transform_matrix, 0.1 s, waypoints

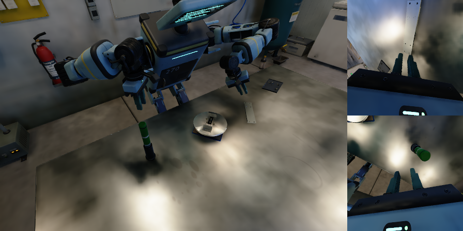R 413 -370 266, 0 0 -100, 72 -69 0, 28. L 454 206 114, 30 43 -85, -66 -55 -51, 14. Base. Camera 934 -509 674, -65 35 -68, 52 86 -5
right matrix: 0.695 0.719 0.000 0.413 0.719 -0.695 -0.002 -0.370 -0.002 0.002 -1.000 0.266; gripper: 0.028
left matrix: 0.690 -0.658 0.300 0.454 -0.713 -0.551 0.432 0.206 -0.119 -0.513 -0.850 0.114; gripper: 0.014
base: 0.000 0.000 0.000

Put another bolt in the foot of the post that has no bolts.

right matrix: 0.695 0.719 0.001 0.413 0.719 -0.695 -0.003 -0.369 -0.001 0.002 -1.000 0.266
left matrix: 0.877 -0.398 0.271 0.454 -0.481 -0.732 0.483 0.250 0.006 -0.553 -0.833 0.113
